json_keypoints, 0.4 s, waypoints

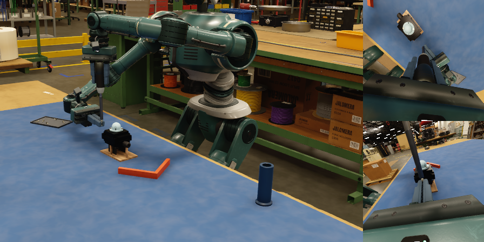R 458 -48 847, -6 99 -13, 100 6 0, 2. L 457 -40 1008, 0 1 -100, 64 -77 -1, 34. Base. Camera 1268 1432 1377, -60 -74 -30, -78 62 2
{"right": {"points": [464.9, -167.3, 862.4, 447.3, -49.1, 847.2, 469.1, -47.9, 847.1]}, "left": {"points": [457.4, -40.5, 1128.0, 474.4, -60.5, 1007.9, 439.9, -18.9, 1008.2]}, "base": [0.0, 0.0, 0.000]}

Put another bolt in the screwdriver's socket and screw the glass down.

{"right": {"points": [464.7, -167.4, 862.2, 448.0, -49.1, 847.0, 467.9, -48.0, 846.9]}, "left": {"points": [457.2, -41.6, 1123.3, 462.9, -48.9, 1003.3, 450.9, -32.7, 1003.4]}, "base": [0.0, 0.2, 0.000]}
